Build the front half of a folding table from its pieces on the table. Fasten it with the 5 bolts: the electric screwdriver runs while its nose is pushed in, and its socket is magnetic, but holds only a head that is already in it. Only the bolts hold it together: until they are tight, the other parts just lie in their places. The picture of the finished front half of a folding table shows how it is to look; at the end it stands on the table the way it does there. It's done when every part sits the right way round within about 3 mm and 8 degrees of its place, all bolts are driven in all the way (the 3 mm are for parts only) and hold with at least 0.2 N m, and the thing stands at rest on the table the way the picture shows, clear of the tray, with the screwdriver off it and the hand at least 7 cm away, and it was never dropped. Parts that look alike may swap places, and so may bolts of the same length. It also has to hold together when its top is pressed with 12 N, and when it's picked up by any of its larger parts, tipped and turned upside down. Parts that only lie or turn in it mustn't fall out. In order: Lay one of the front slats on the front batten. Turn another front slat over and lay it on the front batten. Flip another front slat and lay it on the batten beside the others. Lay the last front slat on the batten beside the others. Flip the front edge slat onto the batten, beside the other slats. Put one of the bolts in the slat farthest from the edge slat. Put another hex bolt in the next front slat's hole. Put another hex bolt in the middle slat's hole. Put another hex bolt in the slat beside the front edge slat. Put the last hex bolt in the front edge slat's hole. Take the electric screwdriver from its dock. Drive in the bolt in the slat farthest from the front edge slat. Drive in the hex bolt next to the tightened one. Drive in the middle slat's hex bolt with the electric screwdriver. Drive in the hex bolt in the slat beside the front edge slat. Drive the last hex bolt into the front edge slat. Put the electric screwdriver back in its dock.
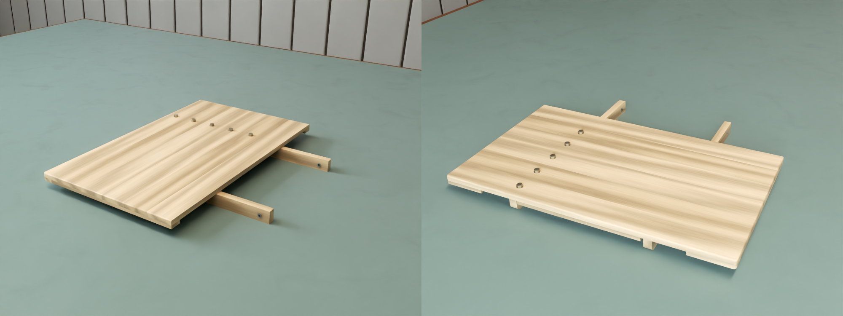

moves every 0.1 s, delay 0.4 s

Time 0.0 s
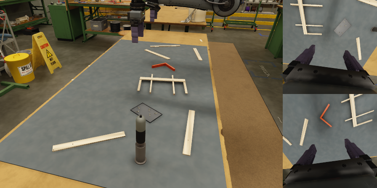C532 R520566595499600497477497403094e607520569 L495566480501600501478501402094e581522450

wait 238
B506505493
B516514481
B526523470
B530526467
B525521472
B514511485
hold
hold
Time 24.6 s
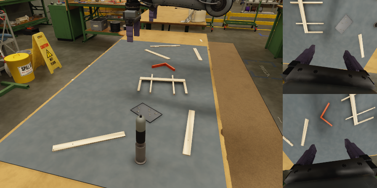C532 R517566599498600497470497405094e601520566 L485566485501600501472501404094e566522450

hold
hold
hold
hold
hold
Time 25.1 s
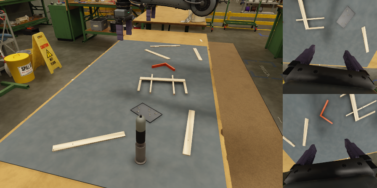C532 R516566601498600497466497406094e599520566 L479566489501600501468501405094e561522450

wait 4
L500502499
L501508493499502500500
L502519484498506501500
L505532474498510502500
L508543464497513502500
L512551454496516502500
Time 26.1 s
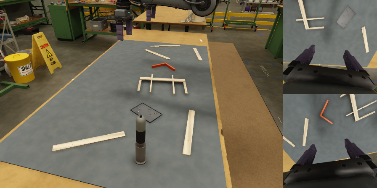C532 R516566601498600497466497406094e599520566 L479566488501600501468501405094e561522450

L518557446496520502500
L526561439496524501500
L533562433496526501500
L540558430497528500500
L547554429497530499500e538503454
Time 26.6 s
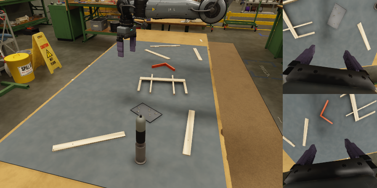C532 R515566601498600497466497406094e599520566 L484589469497600495446494416094e571529435

L552547430498530498500
L556539433499530497500e537494455
L557530436500529496500
L556523443502527496500e530487461
L552515450503525496500
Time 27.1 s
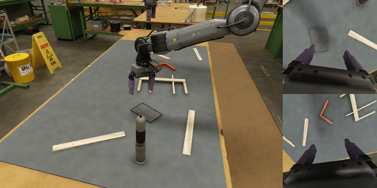C532 R516566601498600497466497406094e599520566 L506621431494599491410490457094e591532410

L548509458503521496500e522485472
L539505465502517496500
L531503475502513497500
L521500483502509498500
L512499491501505498500e505497495
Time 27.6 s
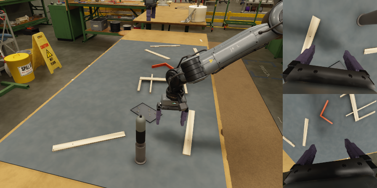C532 R516566601498600497466497406094e599520566 L537635398497600496400498508094e607525389

hold
hold
L500500500500500500500
hold
hold
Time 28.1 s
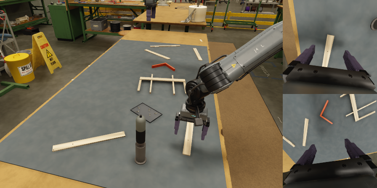C532 R516566601498600497466497406094e599520566 L550635388501600499404501527094e611521384

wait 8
L500501501500500500460
L503504506500500500460
L505509513500500500460
L508515520
L509519525500500500460
L510522530500500500470
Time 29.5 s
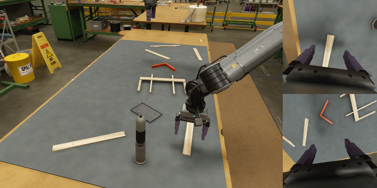C532 R515566601498600497466497406094e599520566 L550636389501600499404501527094e611521384

L510523531
L508521525
L506518517
L503513509
L501508503
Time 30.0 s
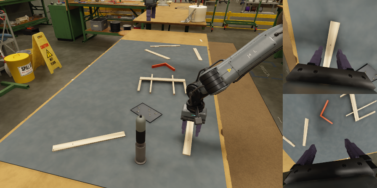C532 R516566601498600497466497406094e599520566 L555647403502600499404502527046e610526392

L500503501
hold
hold
hold
hold
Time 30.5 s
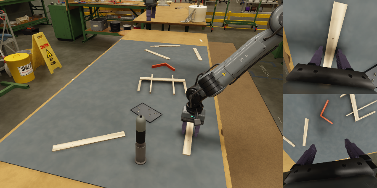C532 R516566601498600497466497406094e599520566 L557653408501600499404501527046e608528396

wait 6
L500501500
L499502500
L498503500
L498504501
L498504501
L499503501501500501500
L500500500500500500500
hold
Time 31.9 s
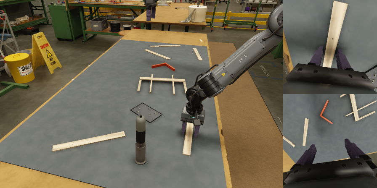C532 R516566601498600497466497406094e599520566 L556654408501600499404502527046e606529397

hold
L500500500
hold
hold
hold
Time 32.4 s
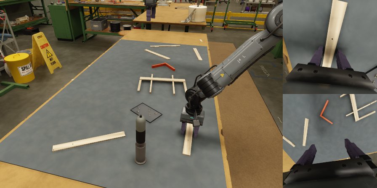C532 R516566601498600497466497406094e599520566 L556655409501600499404502527046e606529398

L500499500
L500498501
L500498500
L500499500501500501482
hold
L500500500500500500500
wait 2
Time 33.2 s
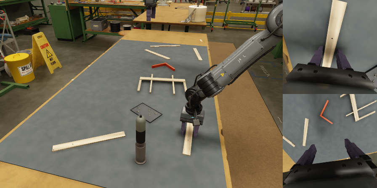C532 R516566601498600497466497406094e599520566 L556654409501600500404501527046e607529397

hold
hold
L500497500
L500492500
L501485498
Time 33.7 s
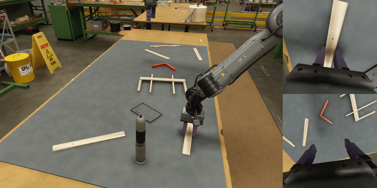C532 R516566601498600497466497406094e599520566 L556654409501600500404501527030e607529397

L501479498
L501473499
L500469501
L500474501
L499481500
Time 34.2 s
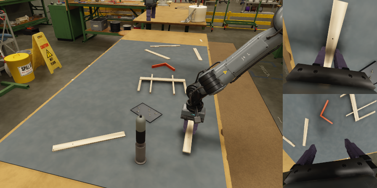C532 R516566601498600497466497406094e599520566 L556648408501600500404501527031e611526393

L499489500
hold
hold
hold
hold
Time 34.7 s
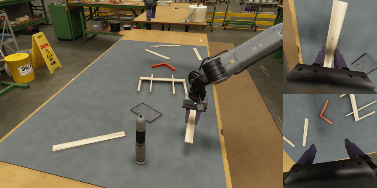C532 R516566601498600497466497406094e599520566 L556635409501600500404501527031e618523388

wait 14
L500500501
L498500506500505500500
L495500512500512500500e493502501
L490500521500522500500
L486500531500530500500
L483499535500535500500
L484500537500538500500
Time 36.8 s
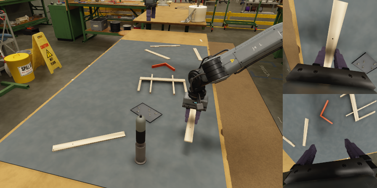C532 R516566601498600497466497406094e599520566 L556636410501600499406501533031e616523388

L485500537500539500500
L486499537500538500500e470504511
L485499535500537500500
L485500535500534500500
L487501526500526500500
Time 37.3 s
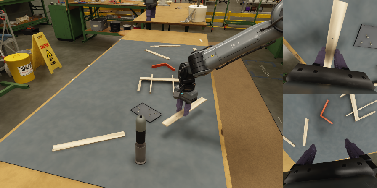C532 R516566601498600497466497406094e599520566 L548636428500600499443501582031e598525389

L492501517501517499500
L497501508501509499500
hold
hold
hold
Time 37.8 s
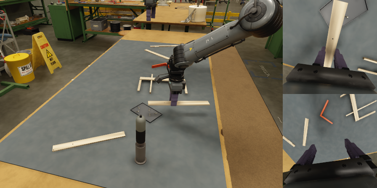C532 R515566601498600497466497406094e599520566 L540636445499600498501502600031e584526397

hold
hold
B502495500
B507487500
B513477500
B518467500
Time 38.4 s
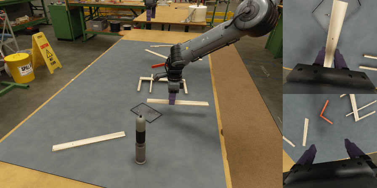C532 R516566601498600497466497406094e599520566 L539636446500600499506501600031e584526397

B522459500
B526452499
B529448499
B530445500
L500500500499500500500 B530444500
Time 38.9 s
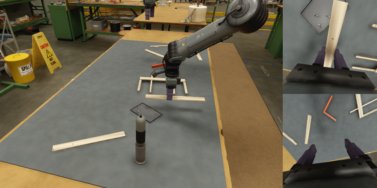C532 R513566617498600497466497406094e597520582 L537636462500600499506501600031e581526413

B530445500
B529447500
B527452500
B523458499
B519465499
